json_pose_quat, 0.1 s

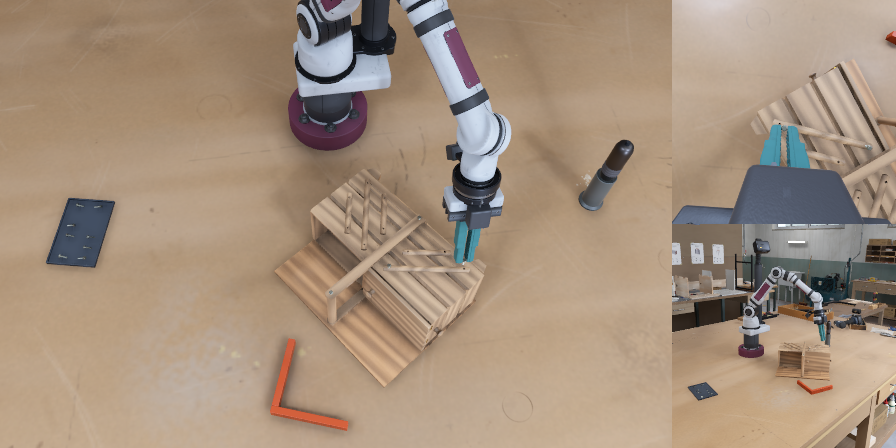R 443 174 169, 27 -1 -96, 1 -100 2, 6. Camera 879 -82 1090, -49 5 -87, 13 99 -1
{"arm": {"position": [0.443, 0.174, 0.169], "rotation": [0.007, 0.990, 0.006, 0.138], "gripper": 0.006}}

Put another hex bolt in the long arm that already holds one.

{"arm": {"position": [0.442, 0.180, 0.157], "rotation": [-0.002, 0.990, 0.002, 0.141], "gripper": 0.004}}
